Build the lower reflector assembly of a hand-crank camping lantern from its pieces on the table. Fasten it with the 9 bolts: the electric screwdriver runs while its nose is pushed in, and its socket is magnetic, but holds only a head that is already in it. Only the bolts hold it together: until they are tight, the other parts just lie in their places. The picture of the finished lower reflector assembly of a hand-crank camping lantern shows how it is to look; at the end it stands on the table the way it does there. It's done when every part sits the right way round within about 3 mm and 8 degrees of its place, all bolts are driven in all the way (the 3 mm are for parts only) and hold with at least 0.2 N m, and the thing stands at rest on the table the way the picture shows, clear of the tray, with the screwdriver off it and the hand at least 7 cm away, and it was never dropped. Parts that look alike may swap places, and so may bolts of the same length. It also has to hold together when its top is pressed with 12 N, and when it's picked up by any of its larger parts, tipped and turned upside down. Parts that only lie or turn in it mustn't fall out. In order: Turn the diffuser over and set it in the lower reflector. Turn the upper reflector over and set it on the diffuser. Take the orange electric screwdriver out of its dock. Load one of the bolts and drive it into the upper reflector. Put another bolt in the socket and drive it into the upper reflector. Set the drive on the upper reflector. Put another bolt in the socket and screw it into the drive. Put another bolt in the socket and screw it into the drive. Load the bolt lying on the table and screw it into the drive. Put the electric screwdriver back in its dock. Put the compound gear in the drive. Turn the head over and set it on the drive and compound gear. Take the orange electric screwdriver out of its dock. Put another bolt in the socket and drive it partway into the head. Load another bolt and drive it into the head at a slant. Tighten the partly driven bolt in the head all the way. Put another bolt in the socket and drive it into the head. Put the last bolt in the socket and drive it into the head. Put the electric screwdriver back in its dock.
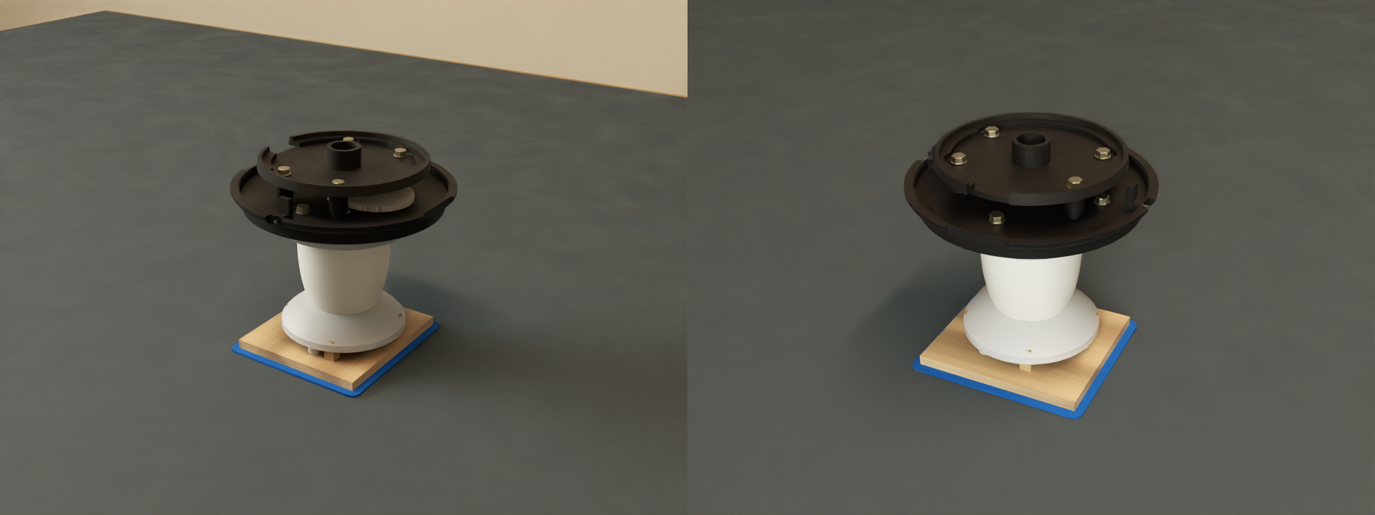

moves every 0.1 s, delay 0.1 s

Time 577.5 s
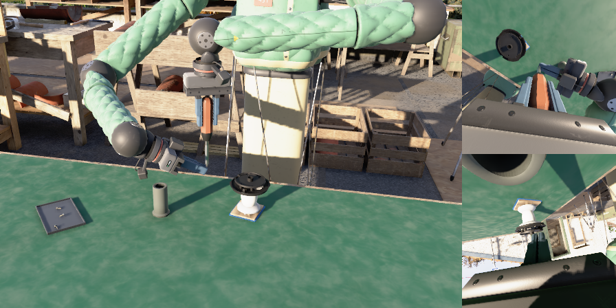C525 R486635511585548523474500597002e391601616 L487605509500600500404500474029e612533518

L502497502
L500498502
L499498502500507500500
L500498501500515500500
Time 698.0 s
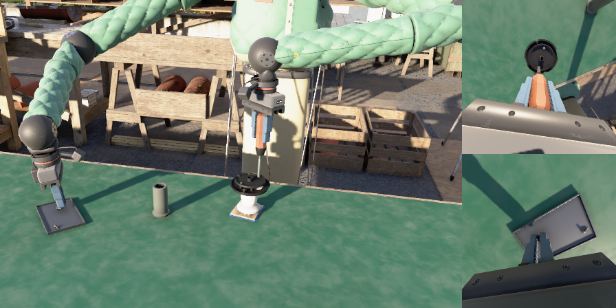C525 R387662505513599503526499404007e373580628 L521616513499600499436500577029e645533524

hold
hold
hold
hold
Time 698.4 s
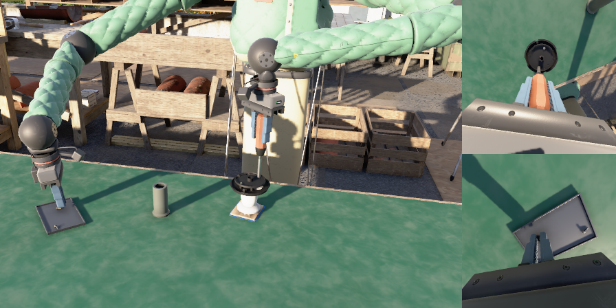C525 R387663505513599503526499404007e373580628 L521616513499600499436500577029e645533524

hold
L502503502
hold
hold
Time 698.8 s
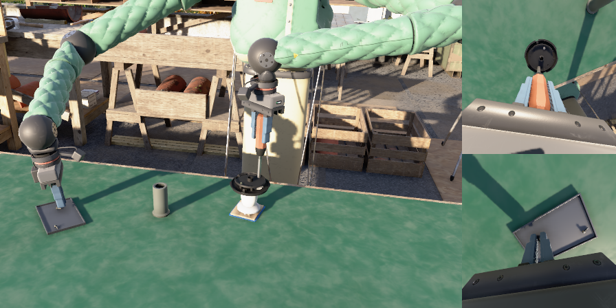C525 R387663505513599503526499404007e373580628 L521616513499600499436501577029e646533524

L501502501
hold
L501500502
L502499502
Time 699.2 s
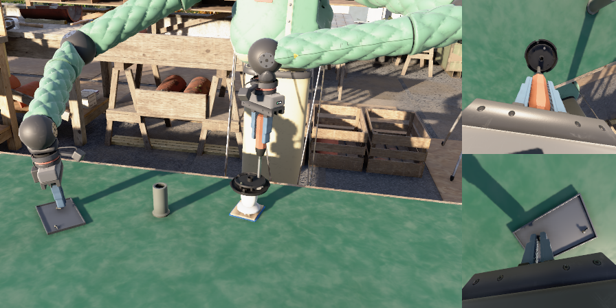C525 R387662505513599503526499404007e373580628 L521616513499600499436500577029e645533524

L502498501e496500498
Re506503492
L501499502
hold
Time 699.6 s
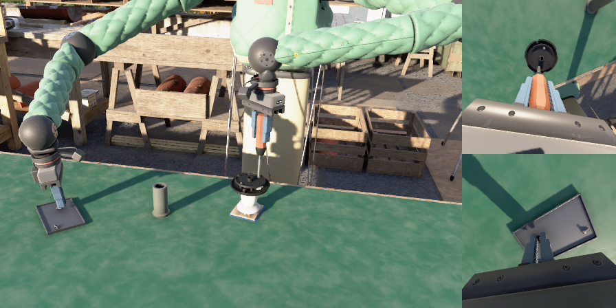C525 R387662505513599503526499404007e373579628 L521615513499600499436500577029e645531524

hold
L502499501
hold
hold
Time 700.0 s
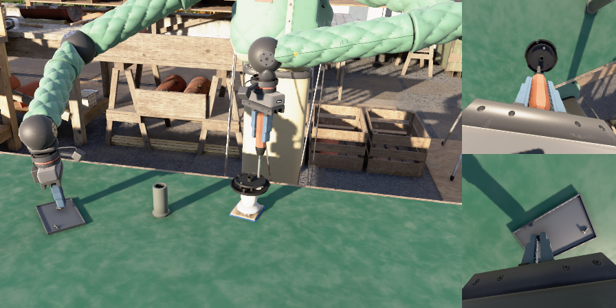C525 R387662505513599503526499404007e373579628 L521615513499600499436500577029e646531524

hold
L500499502500500498500
L498500503499500496500
L495500505498500493500
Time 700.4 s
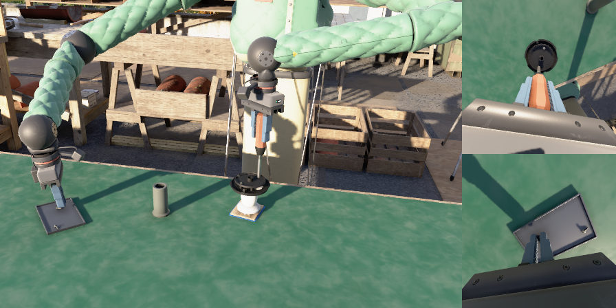C525 R387662505513599503526499404007e373579628 L520615513502600498437503577029e643531523

L493500506497500491500
L490501506496500488500
L489502507496500487500
L488502507495500486500
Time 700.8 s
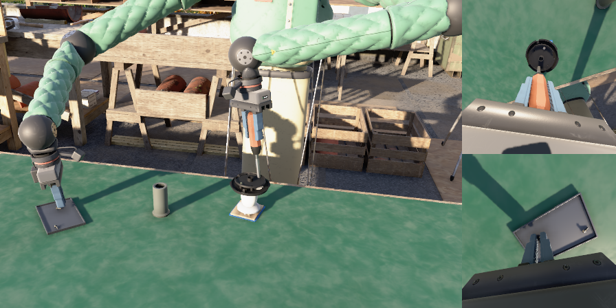C525 R387663505513599503526499404007e373579628 L516616515519598490439520576029e628527519

L488503507495500486500
L489504507496500486500
L491504506496500488500
L493502505497499490500
